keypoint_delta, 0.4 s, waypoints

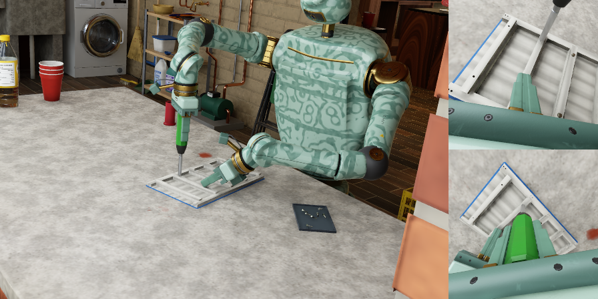R -75 511 1518, 0 100 1, -34 -1 94, 31. L 4 624 1455, -69 64 32, 42 0 91, 0. Base. Camera 1415, 3 34 94, 100 -9 0

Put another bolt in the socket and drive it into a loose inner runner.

R499504500498499509504500490 L499501499501501500501501500 B500499500
